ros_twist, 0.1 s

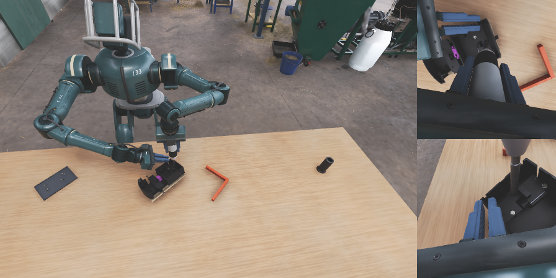R 441 164 71, -14 84 -52, 99 16 0, 7. L 477 201 189, 0 -1 -100, 1 100 -1, 37. Base. Camera 1007 230 863, -64 15 -75, 16 99 6

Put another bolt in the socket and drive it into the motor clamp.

right_twist: {linear: {x: 0.000, y: 0.000, z: 0.000}, angular: {x: 0.00, y: 0.00, z: 0.00}}
right_gripper: {position: 0.009}
left_twist: {linear: {x: 0.000, y: 0.000, z: 0.000}, angular: {x: 0.00, y: 0.00, z: 0.00}}
left_gripper: {position: 0.000}
cmd_vel: {linear: {x: 0.000, y: 0.000}, angular: {z: 0.00}}
